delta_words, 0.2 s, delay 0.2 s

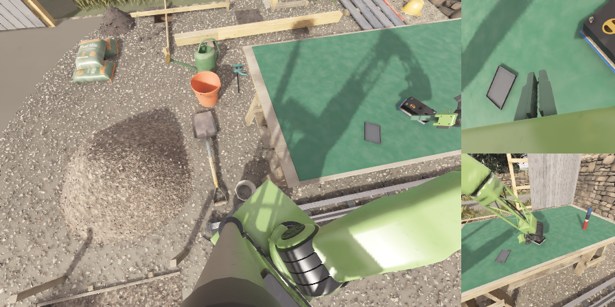R 890 646 444, -43 73 53, 89 25 38, 6. Base. Camera 713, 0 93 36, 100 0 0

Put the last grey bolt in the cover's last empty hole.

R right 78 down 7 away 12 tipnear 24 ccw 1 tipright 12 close 6
